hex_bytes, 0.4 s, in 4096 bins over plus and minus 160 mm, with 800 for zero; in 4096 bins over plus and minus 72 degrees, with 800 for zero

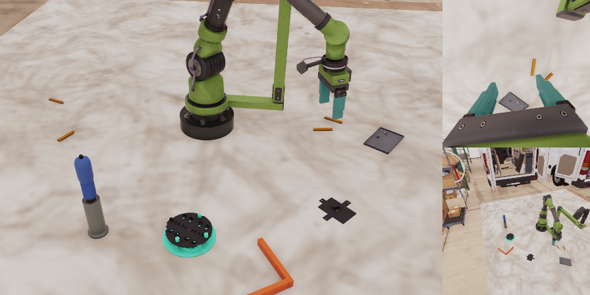R 311 666 1113, 7 100 1, -23 1 97, 80. Camera 787, 0 59 81, 100 0 0

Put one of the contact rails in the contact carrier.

615AC6A8B7B67E44D1262
